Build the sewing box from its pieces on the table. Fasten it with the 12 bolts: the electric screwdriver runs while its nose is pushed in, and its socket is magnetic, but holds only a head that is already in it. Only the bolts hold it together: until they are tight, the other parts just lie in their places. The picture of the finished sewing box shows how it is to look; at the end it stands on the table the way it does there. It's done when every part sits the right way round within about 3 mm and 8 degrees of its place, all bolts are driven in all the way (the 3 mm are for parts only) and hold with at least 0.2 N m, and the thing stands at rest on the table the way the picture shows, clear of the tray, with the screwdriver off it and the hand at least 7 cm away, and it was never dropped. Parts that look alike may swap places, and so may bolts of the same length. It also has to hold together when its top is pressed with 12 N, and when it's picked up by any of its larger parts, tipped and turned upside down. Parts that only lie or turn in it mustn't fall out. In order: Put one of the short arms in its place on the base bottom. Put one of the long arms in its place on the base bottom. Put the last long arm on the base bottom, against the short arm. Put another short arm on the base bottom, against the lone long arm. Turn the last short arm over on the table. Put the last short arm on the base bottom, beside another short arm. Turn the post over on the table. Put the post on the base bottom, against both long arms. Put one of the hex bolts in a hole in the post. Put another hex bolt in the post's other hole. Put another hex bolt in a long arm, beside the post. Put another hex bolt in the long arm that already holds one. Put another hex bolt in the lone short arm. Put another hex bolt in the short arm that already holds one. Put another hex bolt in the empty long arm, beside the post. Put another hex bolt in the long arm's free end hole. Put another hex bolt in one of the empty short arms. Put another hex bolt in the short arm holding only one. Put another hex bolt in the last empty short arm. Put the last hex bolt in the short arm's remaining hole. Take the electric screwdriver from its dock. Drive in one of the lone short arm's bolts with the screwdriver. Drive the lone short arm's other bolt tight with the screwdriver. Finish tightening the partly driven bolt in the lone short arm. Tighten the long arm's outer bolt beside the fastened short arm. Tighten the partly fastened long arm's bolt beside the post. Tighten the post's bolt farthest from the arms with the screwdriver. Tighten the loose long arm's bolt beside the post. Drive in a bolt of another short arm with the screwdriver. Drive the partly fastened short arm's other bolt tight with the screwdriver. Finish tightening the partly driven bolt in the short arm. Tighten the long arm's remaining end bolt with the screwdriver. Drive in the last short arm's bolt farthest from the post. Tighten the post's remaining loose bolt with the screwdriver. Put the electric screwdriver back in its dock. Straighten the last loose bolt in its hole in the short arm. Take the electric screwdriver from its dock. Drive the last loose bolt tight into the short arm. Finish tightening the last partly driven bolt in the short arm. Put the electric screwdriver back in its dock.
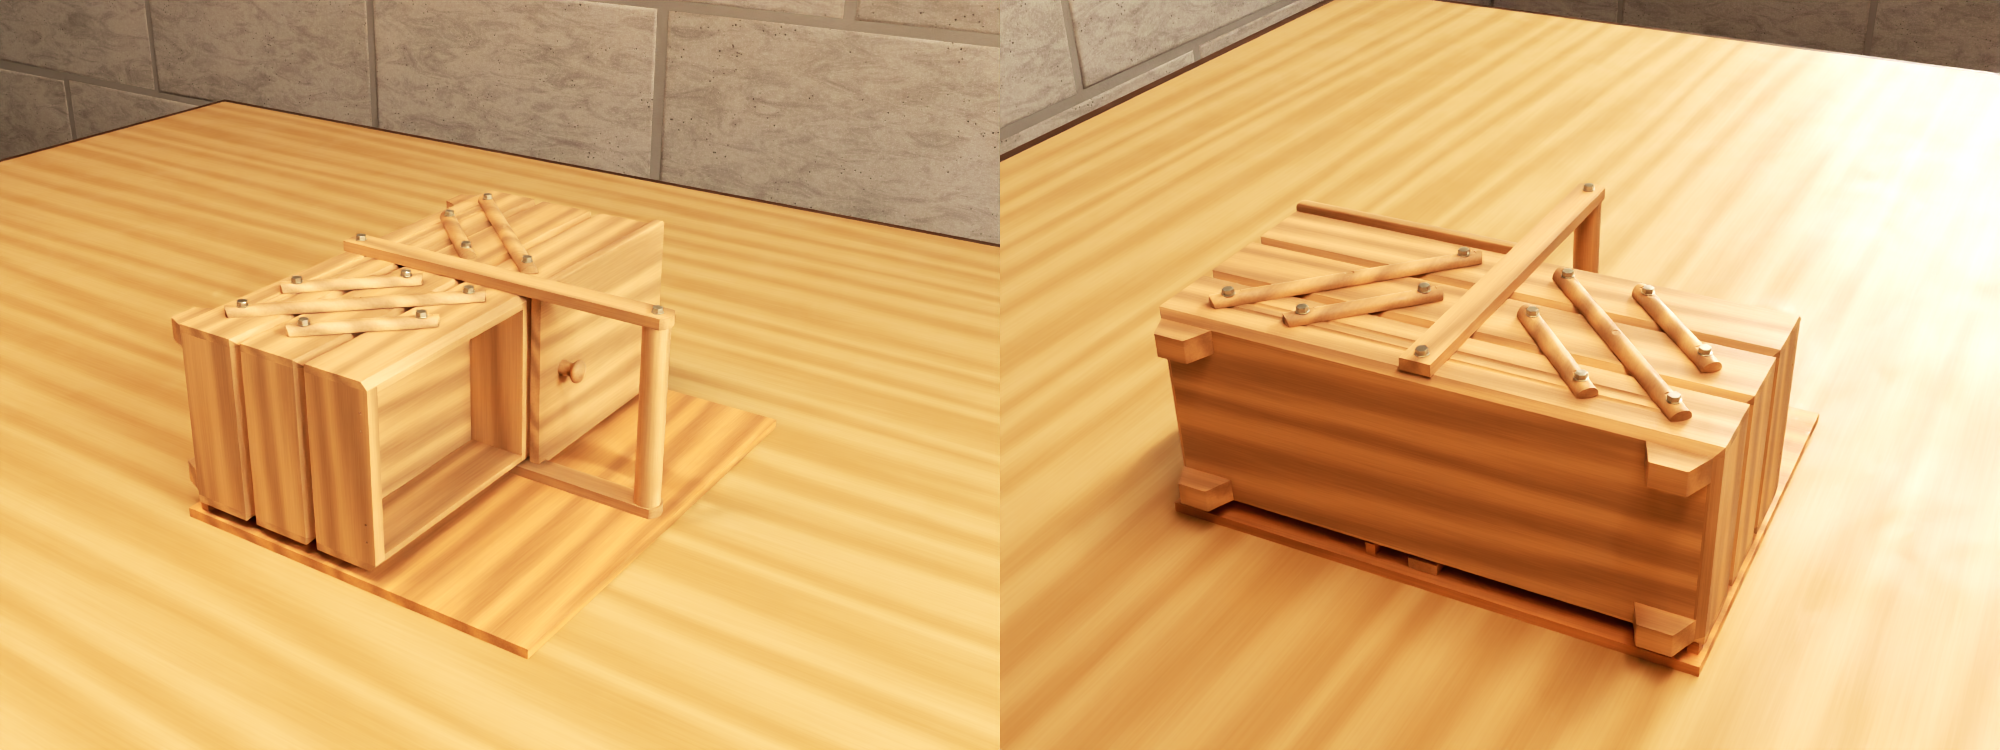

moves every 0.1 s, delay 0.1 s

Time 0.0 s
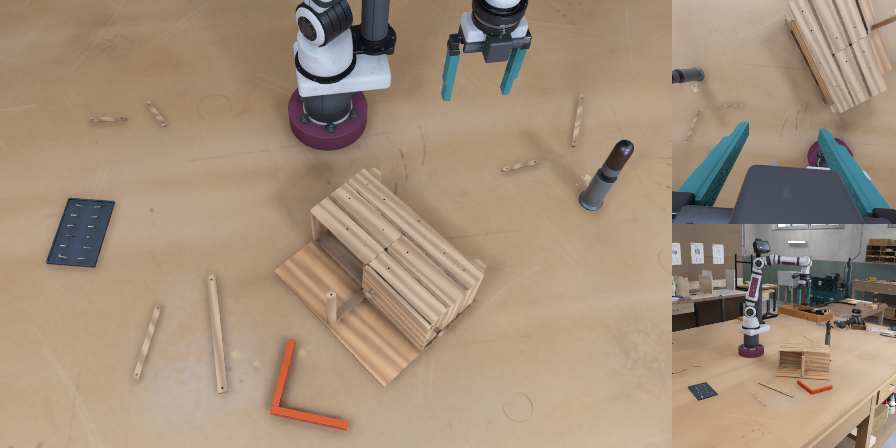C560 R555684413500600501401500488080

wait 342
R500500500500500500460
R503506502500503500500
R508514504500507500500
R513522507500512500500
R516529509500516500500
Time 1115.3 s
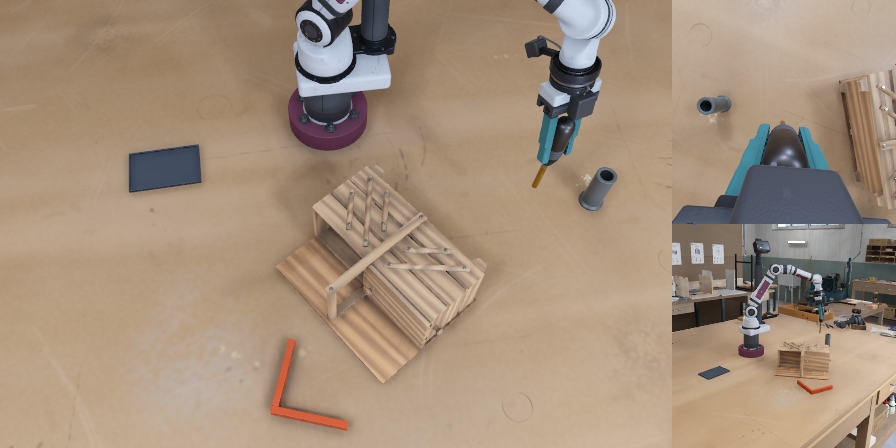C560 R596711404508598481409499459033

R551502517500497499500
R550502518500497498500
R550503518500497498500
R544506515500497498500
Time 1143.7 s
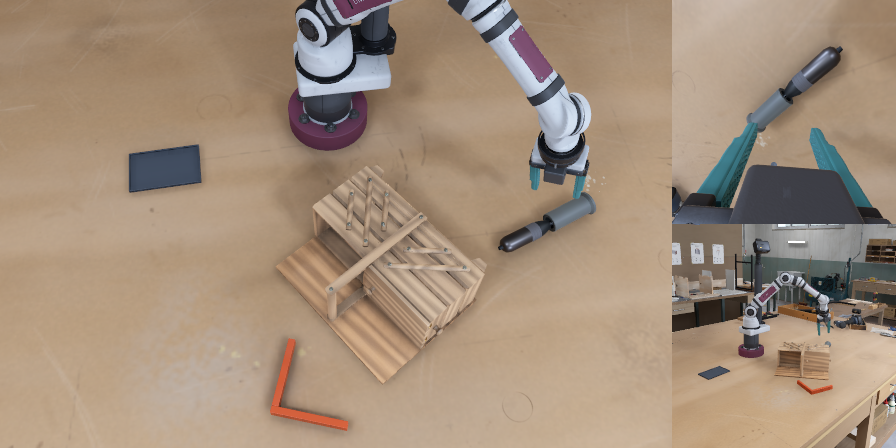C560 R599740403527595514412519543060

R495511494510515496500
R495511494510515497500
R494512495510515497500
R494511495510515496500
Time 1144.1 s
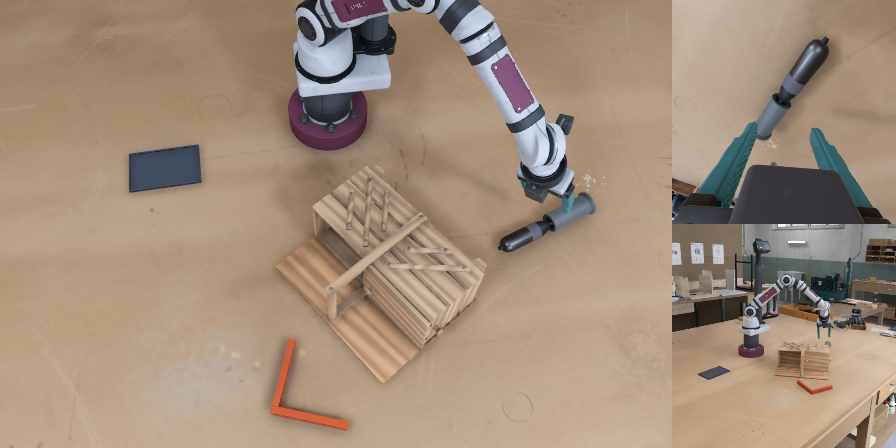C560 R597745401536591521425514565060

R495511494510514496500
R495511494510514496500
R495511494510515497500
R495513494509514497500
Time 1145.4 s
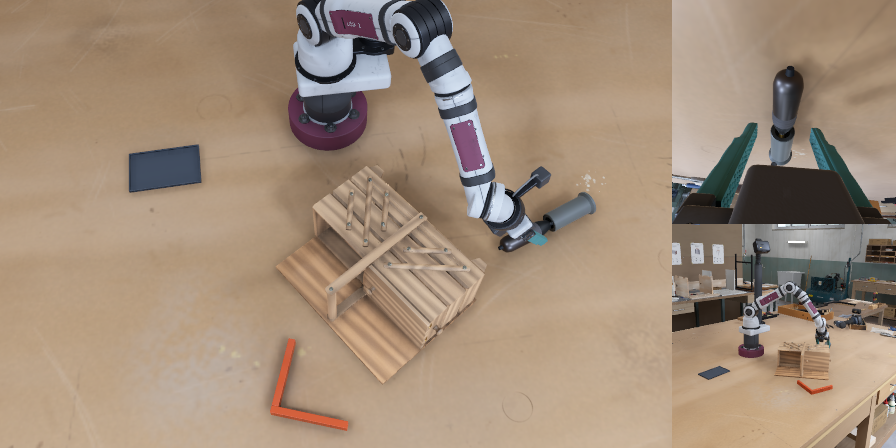C560 R593759396553581527455500589060

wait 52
R500503500
R501510500
R501516499
R500518500500500501500
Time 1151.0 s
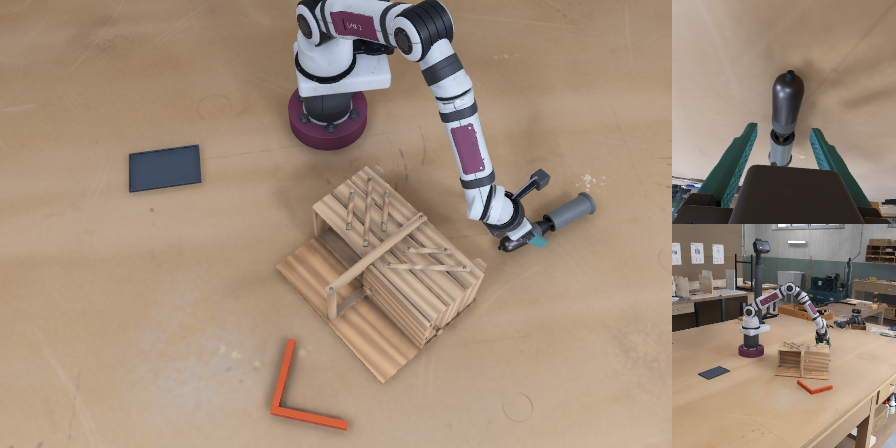C560 R594763396553581527454500589060

R499516500
R500514500
R500511500500501500500
hold
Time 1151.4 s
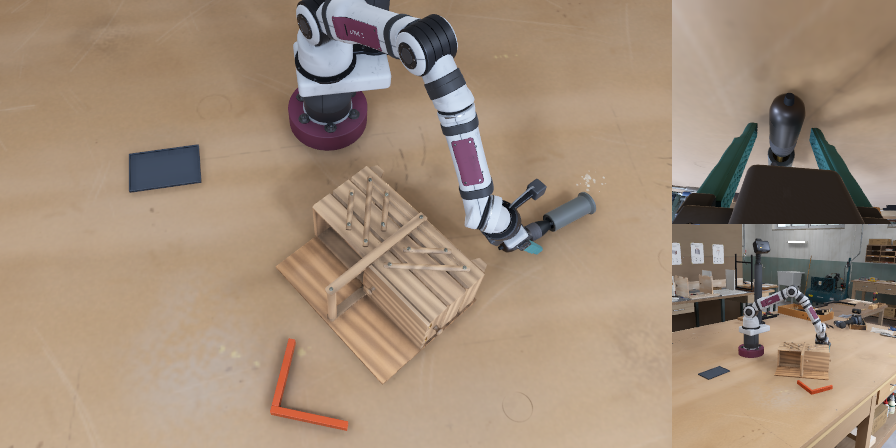C560 R594769396552581527455500589060

hold
R500500499
R500500500500500500460
R500500500500500500460
R500500500500500500460
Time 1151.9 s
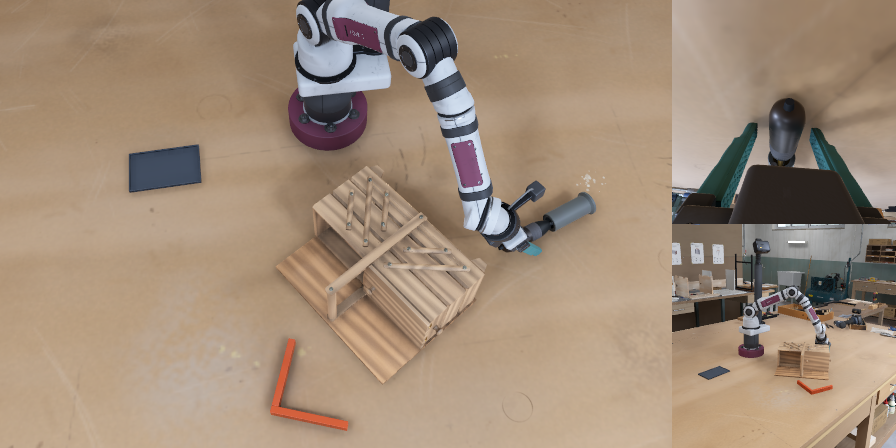C560 R593770396552581526455500589054

R500500500500500500460
R500500500500500500467
hold
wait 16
R501495500498500504500
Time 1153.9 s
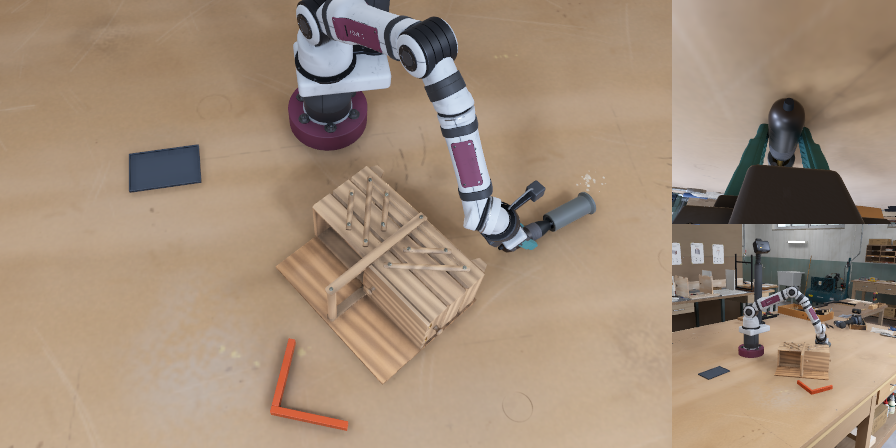C560 R593770396552581527455500589033

R503488500496500508500
R505483500494499511500
R506479500493498514500
R510477498492496513500
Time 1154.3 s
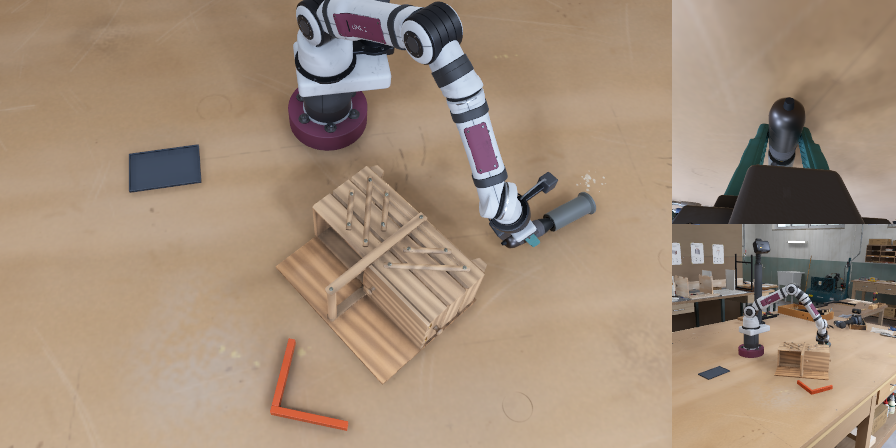C560 R594765396539590521454499589033

R514478496492493511500
R517480495493491510500
R519481495493489509500
R520482496492488509500
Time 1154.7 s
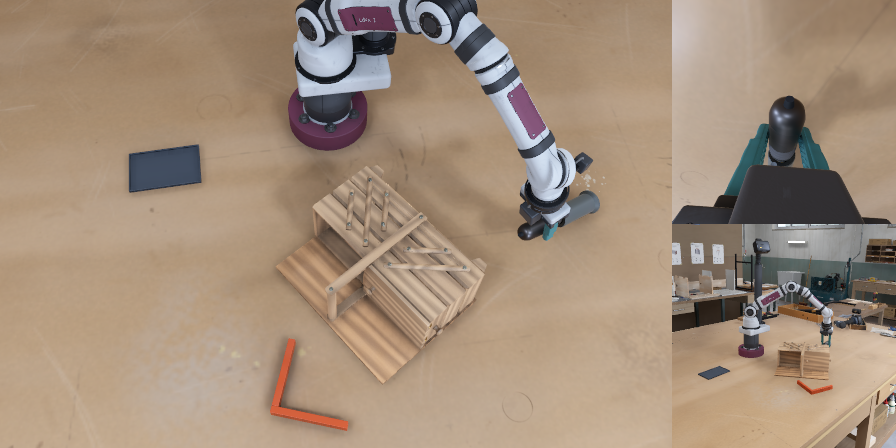C560 R598757394516598512443499582033

R521482498491488508500
R521484500491489508500
R521485501491488508500
R520485502490488507500
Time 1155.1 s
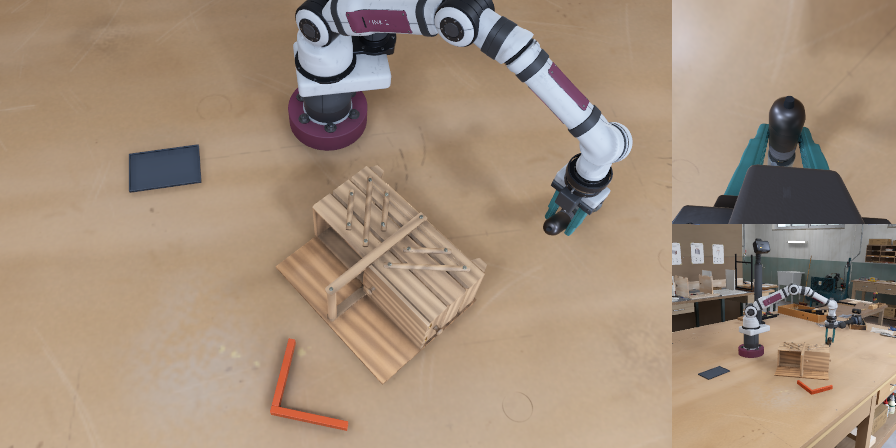C560 R605750393499600499429500571033

R520486504490488507500
R520487507490488507500
R520489508490487506500
R519489510489487506500
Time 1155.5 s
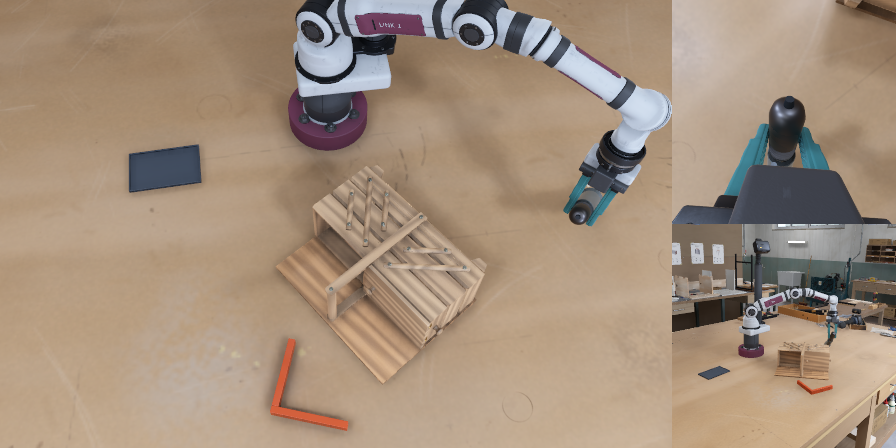C560 R612745394487597481418500557033

R518490511488487505500
R516491512488488505500
R515492513488488505500
R514493514487487504500
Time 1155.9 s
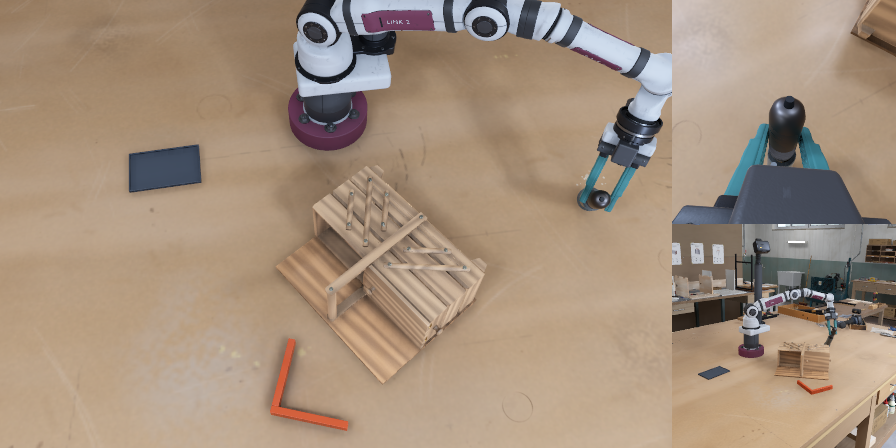C560 R618741398483591463409501542033

R511494515486487504500
R509495516487488504500
R508496516487488504500
R506497516486488503500
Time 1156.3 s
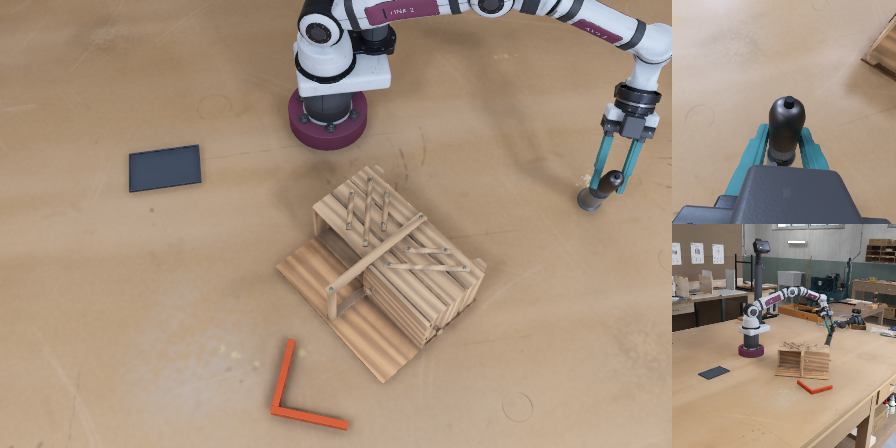C560 R623739405488579440402502522033

R504498516486488502500
R502499514488489502500
R500500512489491502500
R497501511490493503500
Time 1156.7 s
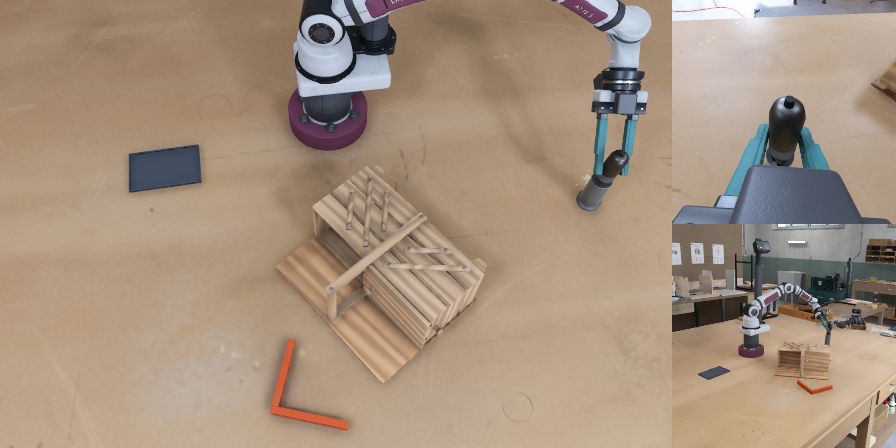C560 R626738412500565424400504503033

R497501509492494502500
R496502505495497502500
hold
hold
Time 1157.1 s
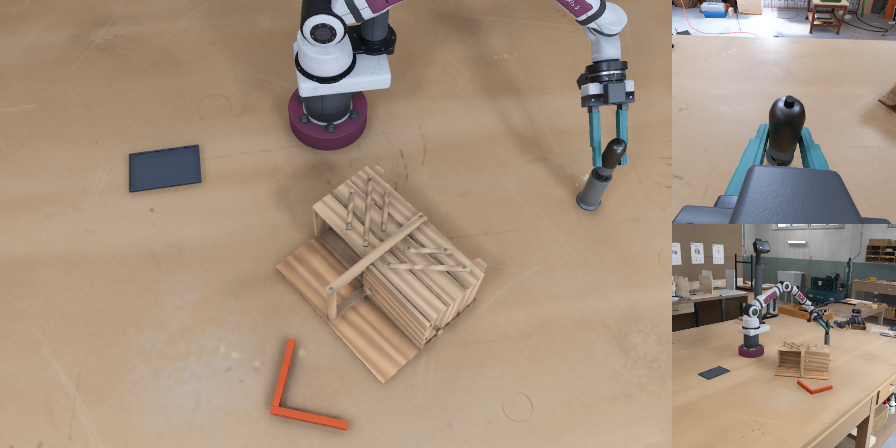C560 R626737415507556417400504494033

hold
hold
hold
hold
hold
hold
hold
hold
hold
hold
hold
hold
hold
hold
hold
hold
hold
hold
hold
hold
hold
hold
R496502500
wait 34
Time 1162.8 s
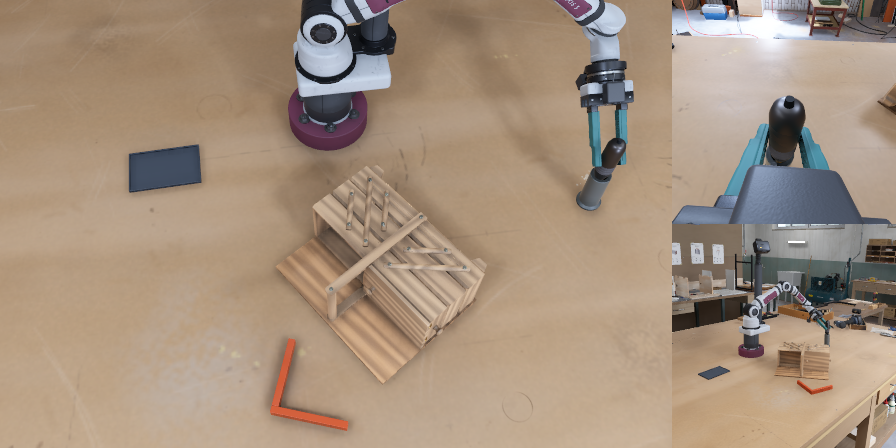C560 R626737415506556417400503494033

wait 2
R499501500
R501501500501501503500
R502500500
R501500500
R501500500502500503500
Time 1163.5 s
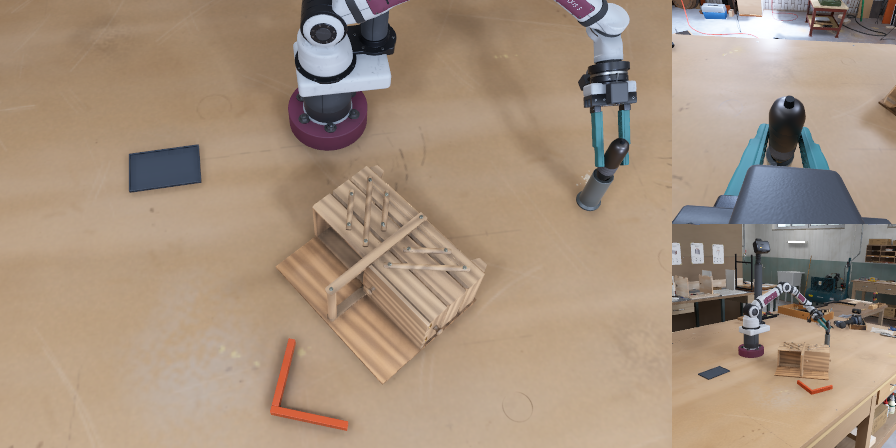C560 R628737415506556417400502495033

R501501500
R501502500
R500502501
hold
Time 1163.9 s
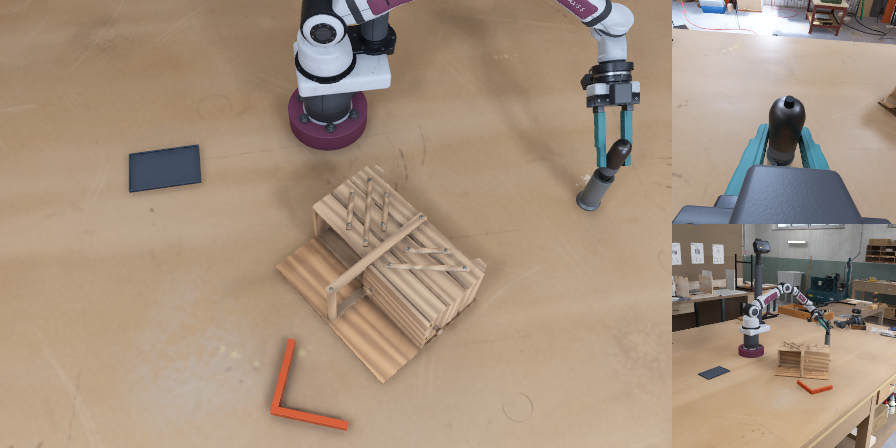C560 R628738415504557418400500494033

hold
hold
R500502500501501500533
hold
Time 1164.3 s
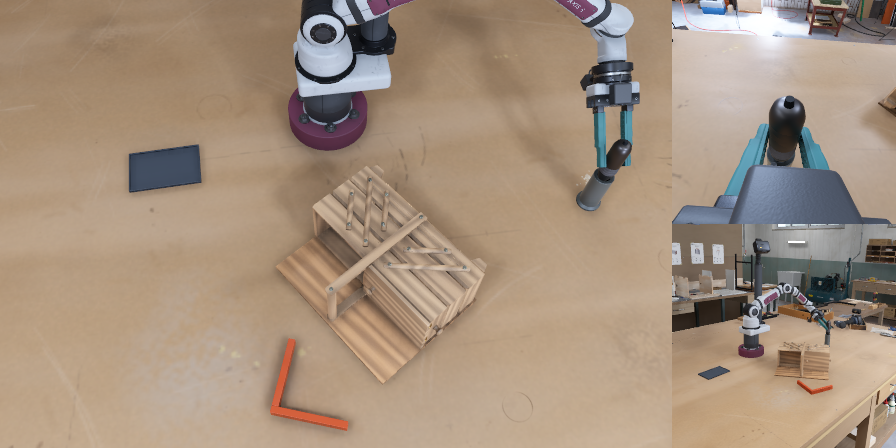C560 R628738415504557418400500495037

R499500501500500500500
hold
hold
hold
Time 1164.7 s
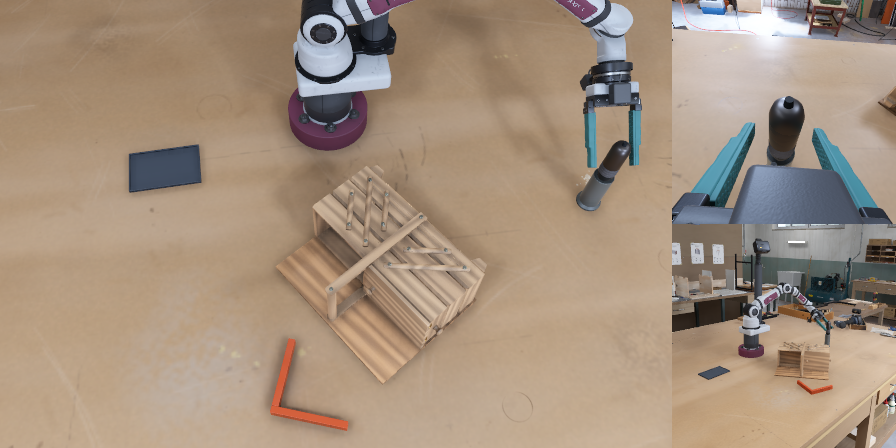C560 R628738415504557418400500494066

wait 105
R500499501
R500493510
R499487519
R498482526
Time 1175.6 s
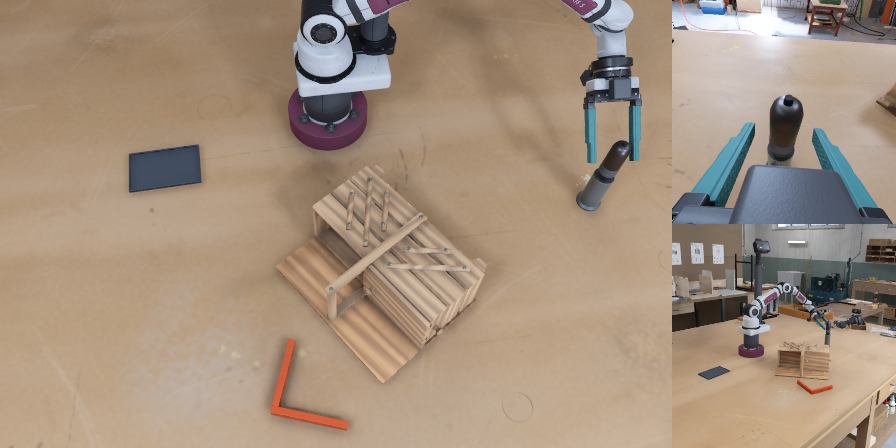C560 R628735420505557418400500494066

R498479529
R495477532
R489476532
R473482519
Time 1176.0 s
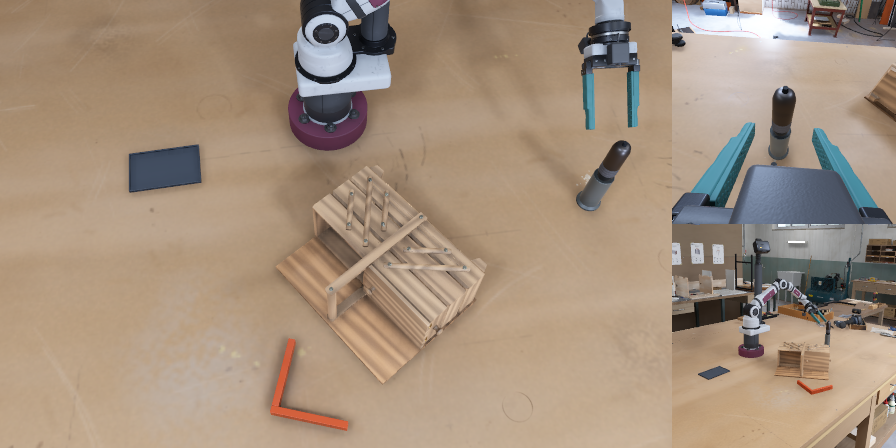C560 R626727431505557418400500494066

R457489503501501500460
R450494491503503498460
R449498484506506496460
R453501478509509494460
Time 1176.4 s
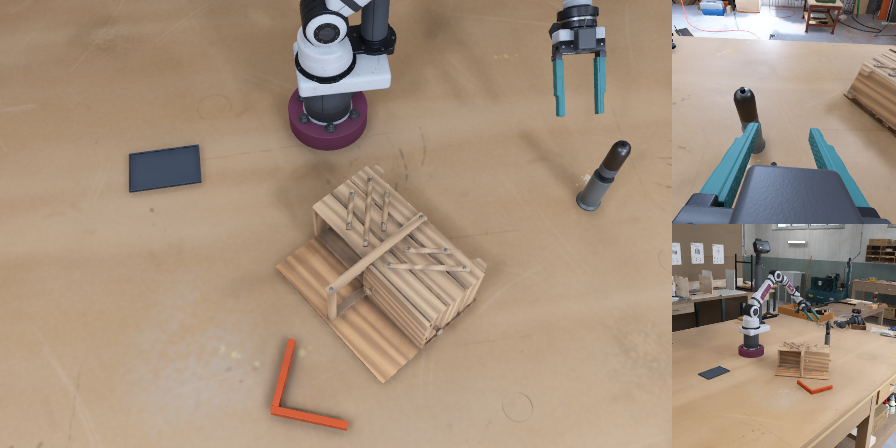C560 R608722432505559419400503496051

R458504473511511493469
R461505472512512492500
R463505473512512491500
R463505474512512491500
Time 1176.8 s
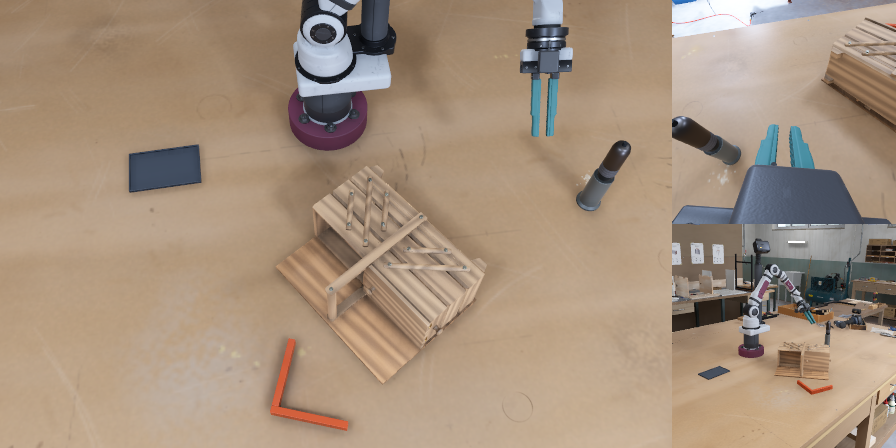C560 R589724419502572431402516514012

R463505476512512491500
R462504477512512490500
R462504477512512490500
R462504478512512491500
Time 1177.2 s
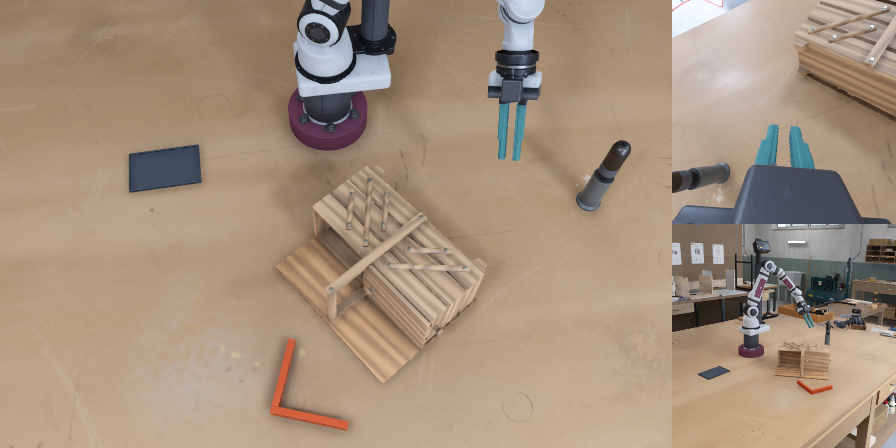C560 R575726410503582443408525531012

R462504479512512491500
R462503480512511490500
R462503481511511491500
R463503483511511492500
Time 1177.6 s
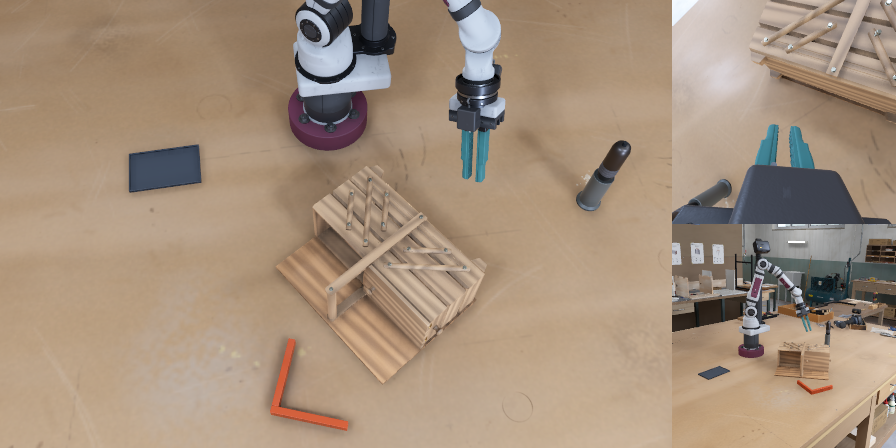C560 R557728400509591460421531553012

R465502485510511492500
R467502486509510492500
R467503486509509493500
R465504486510510493500
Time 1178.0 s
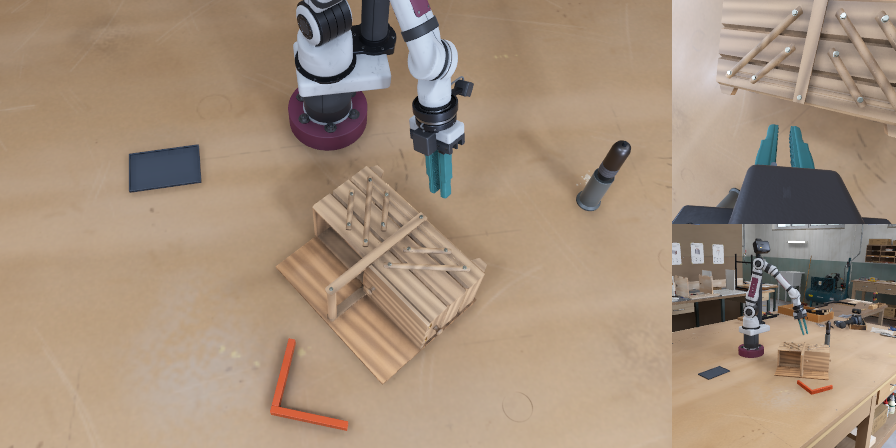C560 R543729394516595473434531568012

R464504487511511492500
R463503488511511492500
R463504488511511492500
R467506489510510492500
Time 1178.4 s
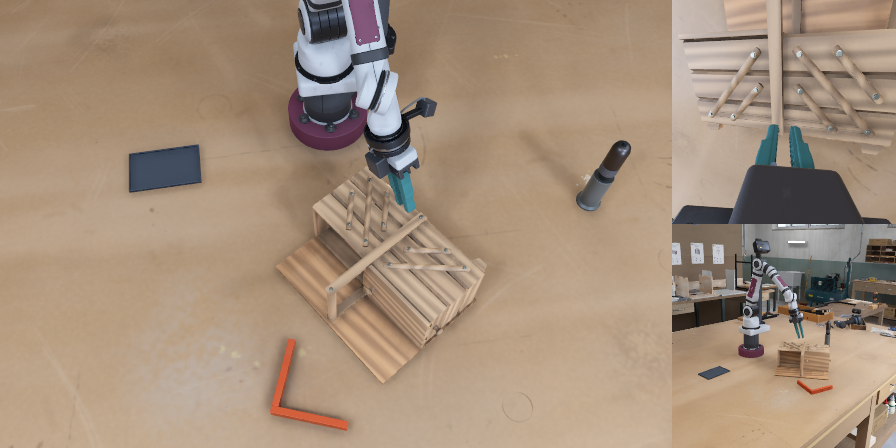C560 R527730389526595486449526582012

R474510491509509493500
R486515494506505496500
R497517497503502499500
R501511499
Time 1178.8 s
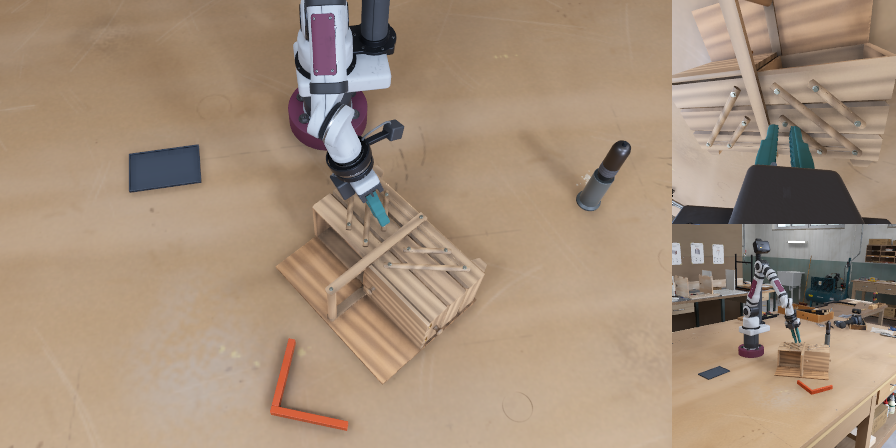C560 R521735386533594493458521588012

hold
hold
hold
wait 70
R501502499499501500500
